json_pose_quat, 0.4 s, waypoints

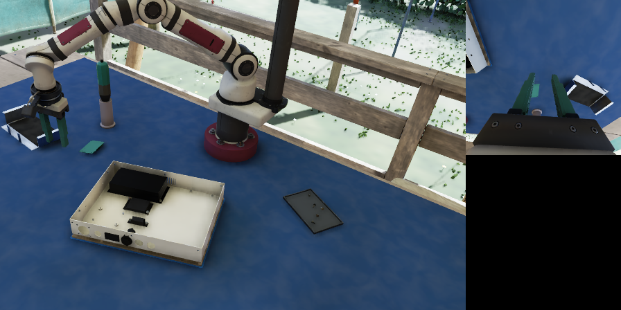R 400 -308 96, -9 -9 -99, 29 -95 6, 35. Camera 969 546 768, -71 -39 -58, -54 84 9
{"arm": {"position": [0.400, -0.308, 0.096], "rotation": [0.039, 0.987, 0.147, -0.049], "gripper": 0.035}}

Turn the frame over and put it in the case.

{"arm": {"position": [0.343, -0.422, 0.074], "rotation": [0.001, 0.999, -0.051, -0.003]}}
